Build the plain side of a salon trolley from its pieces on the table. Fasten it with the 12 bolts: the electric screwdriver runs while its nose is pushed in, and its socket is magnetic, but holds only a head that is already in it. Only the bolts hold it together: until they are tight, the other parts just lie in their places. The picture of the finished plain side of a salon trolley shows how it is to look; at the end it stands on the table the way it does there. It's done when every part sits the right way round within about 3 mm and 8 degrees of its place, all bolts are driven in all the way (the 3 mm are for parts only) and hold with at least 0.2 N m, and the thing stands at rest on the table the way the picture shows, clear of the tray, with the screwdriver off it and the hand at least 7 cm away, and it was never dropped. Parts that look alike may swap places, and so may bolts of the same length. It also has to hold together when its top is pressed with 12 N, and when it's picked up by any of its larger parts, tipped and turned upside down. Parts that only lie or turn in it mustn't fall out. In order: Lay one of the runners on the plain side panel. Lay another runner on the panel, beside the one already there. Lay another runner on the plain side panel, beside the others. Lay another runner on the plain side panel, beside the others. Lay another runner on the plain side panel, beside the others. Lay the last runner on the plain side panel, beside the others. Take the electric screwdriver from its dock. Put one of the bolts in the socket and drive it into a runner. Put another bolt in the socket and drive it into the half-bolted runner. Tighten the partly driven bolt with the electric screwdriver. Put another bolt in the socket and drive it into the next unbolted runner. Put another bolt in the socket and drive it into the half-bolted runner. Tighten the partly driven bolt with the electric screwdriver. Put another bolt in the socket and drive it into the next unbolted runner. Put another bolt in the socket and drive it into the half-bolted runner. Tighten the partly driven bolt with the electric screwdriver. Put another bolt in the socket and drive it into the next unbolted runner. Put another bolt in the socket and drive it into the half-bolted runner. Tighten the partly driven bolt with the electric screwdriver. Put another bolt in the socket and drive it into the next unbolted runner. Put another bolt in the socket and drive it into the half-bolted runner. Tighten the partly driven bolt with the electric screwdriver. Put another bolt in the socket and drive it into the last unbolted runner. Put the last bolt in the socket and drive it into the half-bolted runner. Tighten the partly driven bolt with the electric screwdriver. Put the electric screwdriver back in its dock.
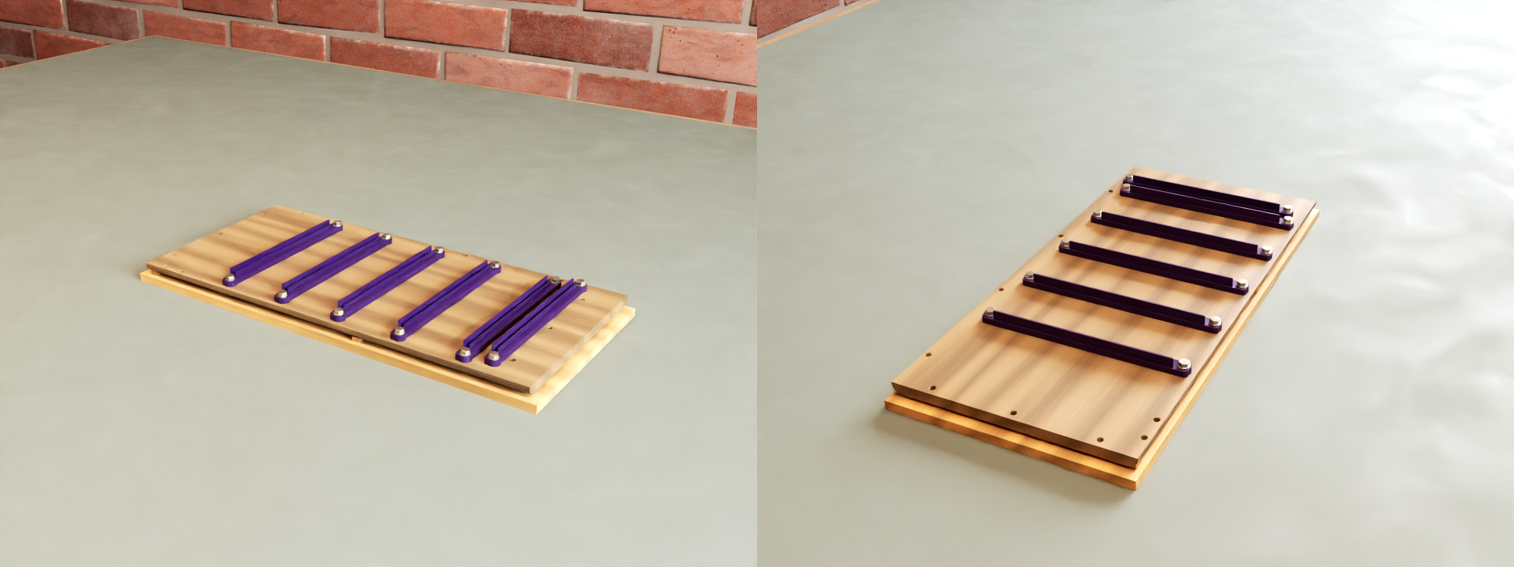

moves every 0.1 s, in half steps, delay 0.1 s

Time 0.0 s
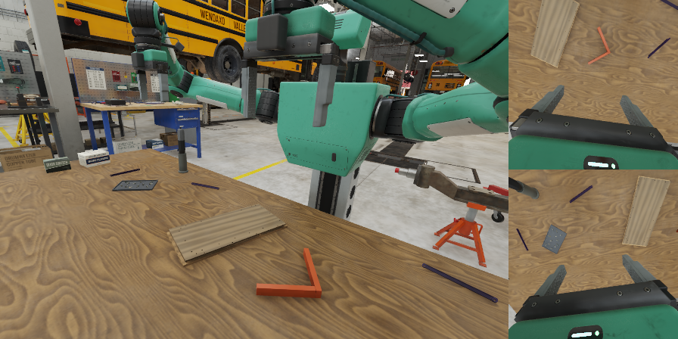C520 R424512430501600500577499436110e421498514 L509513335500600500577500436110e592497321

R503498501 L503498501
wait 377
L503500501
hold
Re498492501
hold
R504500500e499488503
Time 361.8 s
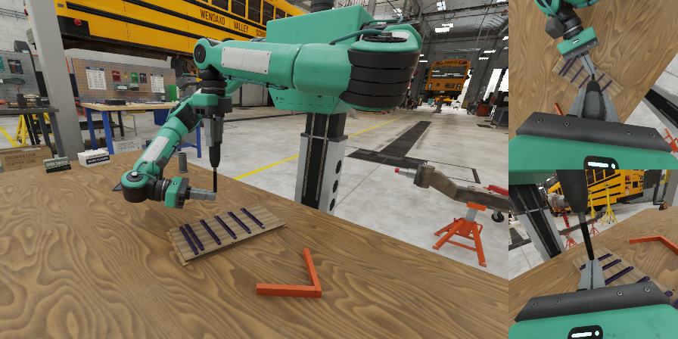C520 R473577403598516513513501401001e432531481 L473538403500600499542501591030e548494349

L503496501500490500500
L503496501500510500500
L503498501500520500500
L503498501500524500500
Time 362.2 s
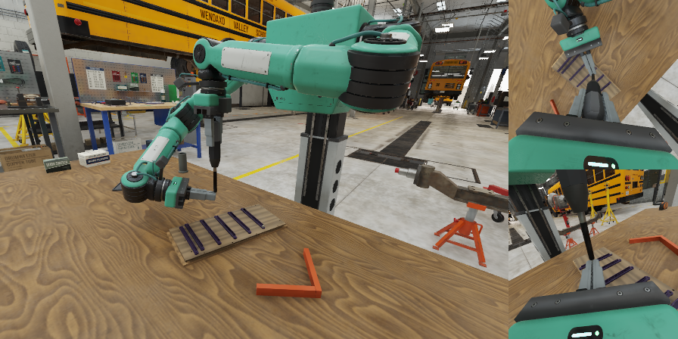C520 R473577403598516513513501401001e432531481 L473539403500600500539500592030e548494349

L504496503498516501500
hold
L503496501
hold
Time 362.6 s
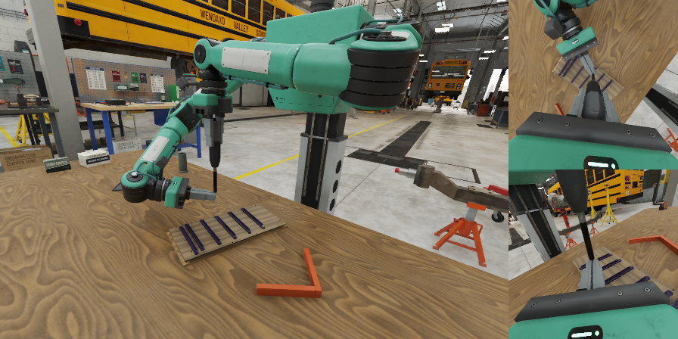C520 R473577403598516513513501401001e432531481 L473539403500600499547501588030e548494349

hold
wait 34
R503500501498500501515
hold
hold
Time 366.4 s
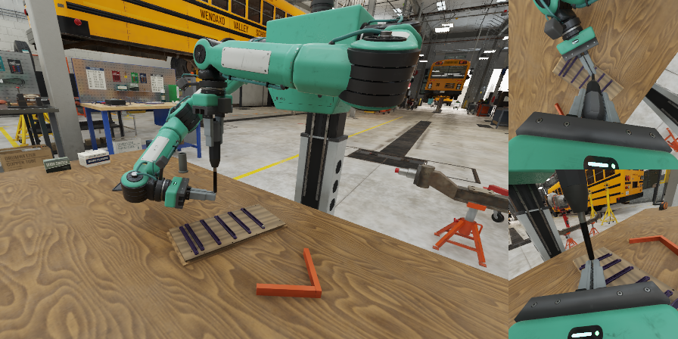C520 R473578403598517513513500401016e432531481 L473539403500600499547501588030e548494349

hold
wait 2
R501496502
R487494500
R467494496501500502500 L503498501
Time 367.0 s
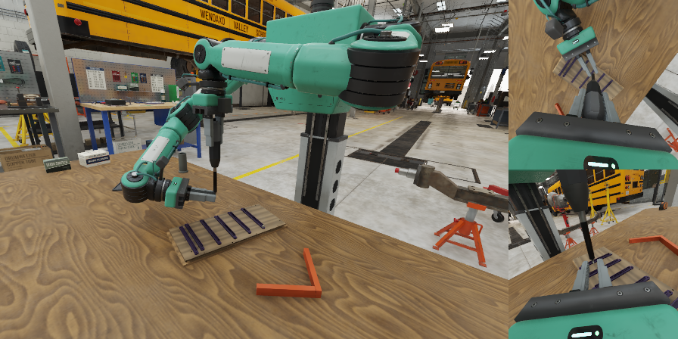C520 R473577403598517513513500401016e432531481 L473539403500600499547501588030e548494349

R462504485501508515500 L512504507500508500500
R469520473501516535500e476472500 L526514517502518499500
R480532467502522546500 L545526534500530500500
R491536467502526550495 L560538547500540500500
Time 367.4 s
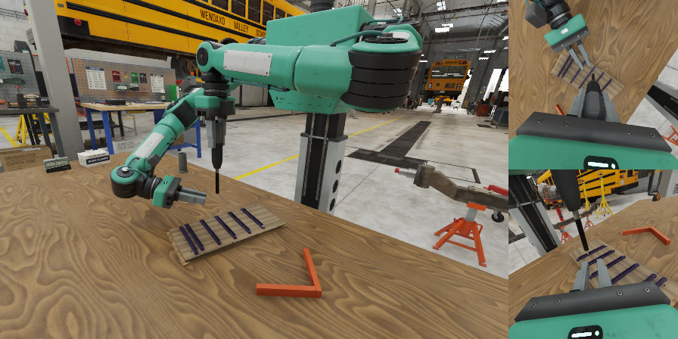C520 R465580398594533506505503400016e427526481 L476541406500600500555500583030e550496349

R498536468500528551500 L564542551500544500500
R497534466499528549494 L561538548502542499500
R498536472498522538500 L545528538502534499500
R499536483499516525500 L528518526500522500500
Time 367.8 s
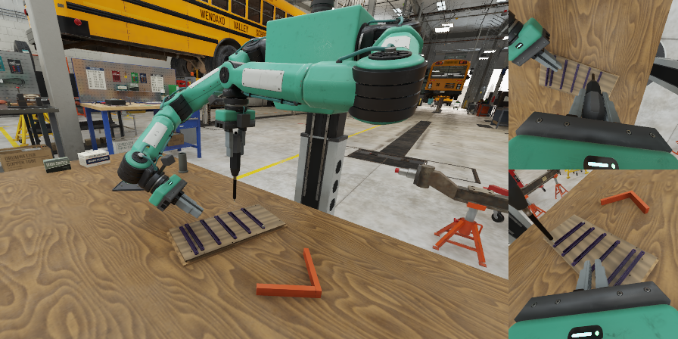C520 R464588392578562490486502401008e423522485 L488550415500600499577501564030e552500349

R498532492500510513500 L516508515500510500500
R499524498
R503514501
hold
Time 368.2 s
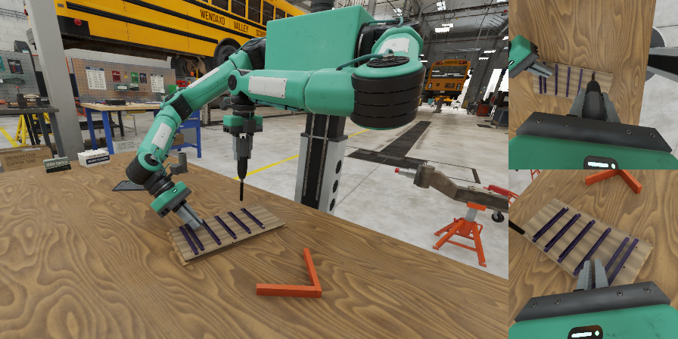C520 R463595389569571484478500402008e424523485 L492553419500600500583500556030e553501349

hold
hold
hold
hold
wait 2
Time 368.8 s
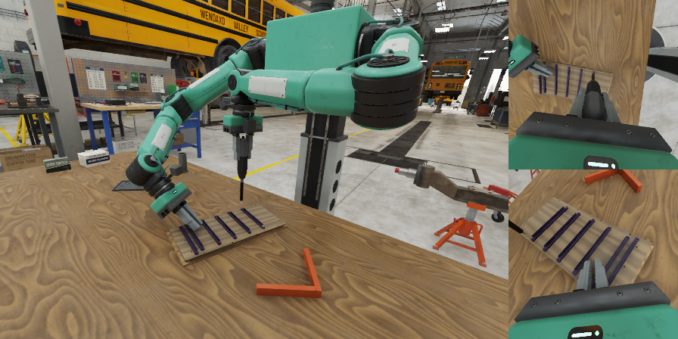C520 R463595389569571484478500402008e424523485 L492553419500600500583500556030e553501349

hold
hold
hold
hold
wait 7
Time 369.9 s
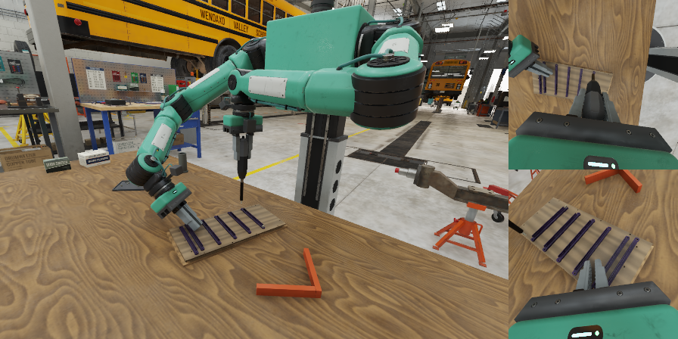C520 R463595389569571484478500402008e424523485 L492553419500600500583500556030e553501349

hold
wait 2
L503498501
L503502501
L505506502
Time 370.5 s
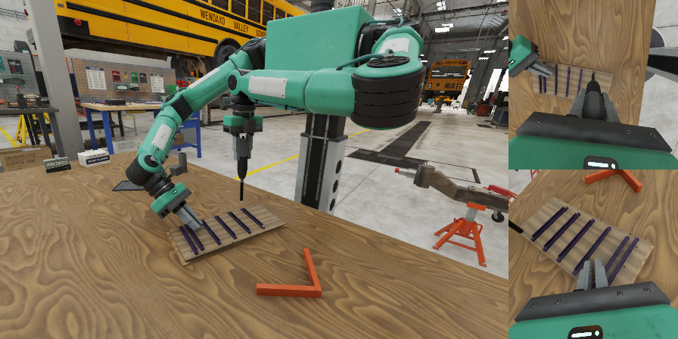C520 R463595389569571484478500402008e424523485 L492553419500600500583500556030e553501349

L505506502
L504506503
L503506501
L503508501
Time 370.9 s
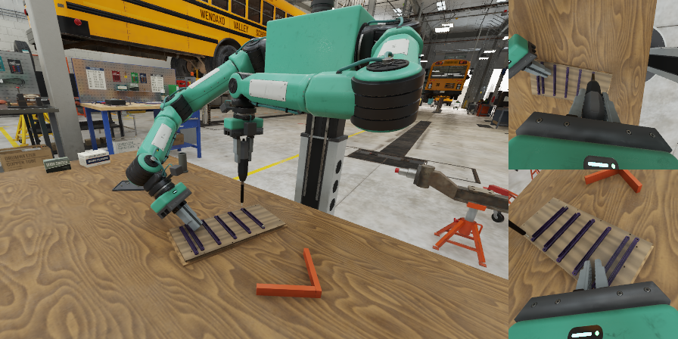C520 R463595389569571484478500402008e424523485 L492555419500600500583500556030e553502349

L503508501
L503506501
L503504501
L503504501
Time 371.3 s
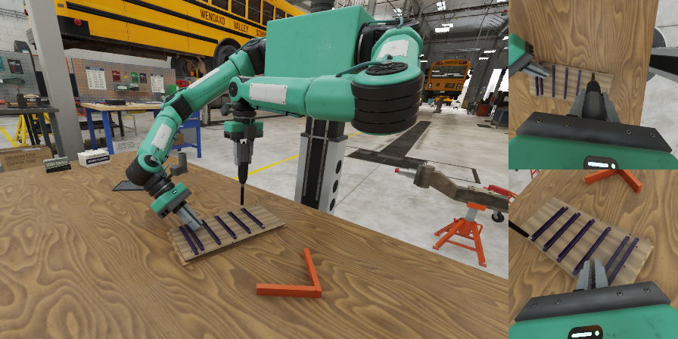C520 R463595389569571484478500402008e424523485 L492557419500600500583500556030e554504350

L503504501
L502502499
L502500499
L500500500
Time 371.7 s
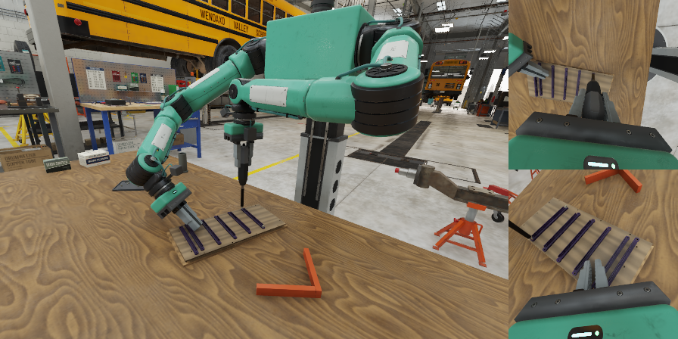C520 R463595389569571484478500402008e424523485 L492559419500600500583500556030e554504350

hold
L503498501
L503500501
hold
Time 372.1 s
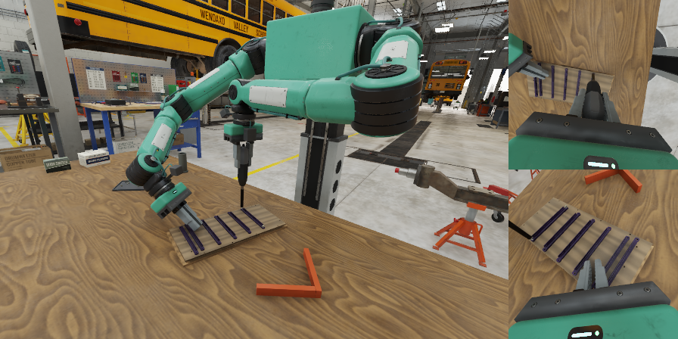C520 R463595389569571484478500402008e424523485 L492559419500600500583500556030e554504350

L503500501
L503500501
R503498501 L503496501
hold
hold
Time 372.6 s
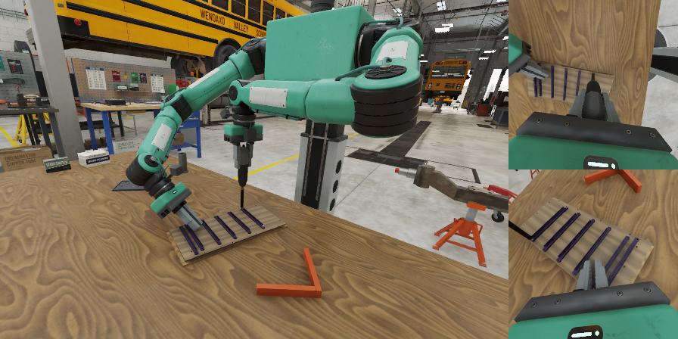C520 R463595389569571484478500402008e424523485 L492559419500600500583500556030e554505350

hold
hold
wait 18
L502498499
hold
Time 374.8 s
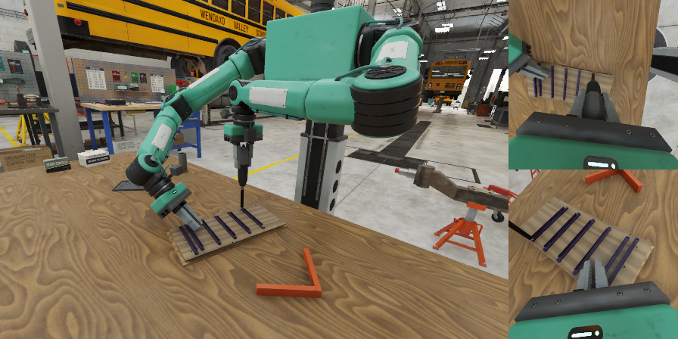C520 R463595389569571484478500402008e424523485 L492559419500600500583500556030e554504350

L500500500
L499500498
L499502498
L499502498
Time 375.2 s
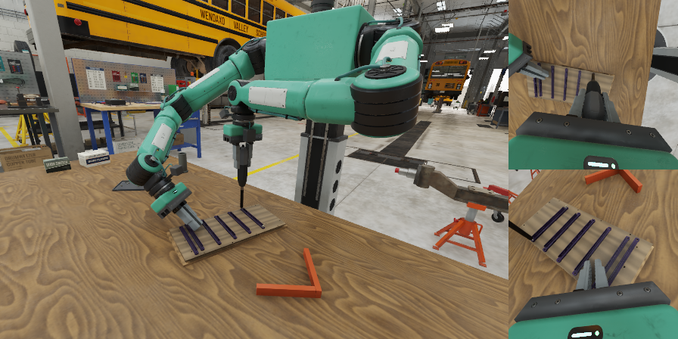C520 R463595389569571484478500402008e424523485 L492560419500600500583500556030e554505350

L499500498
L499500498
L499500498
L502500499
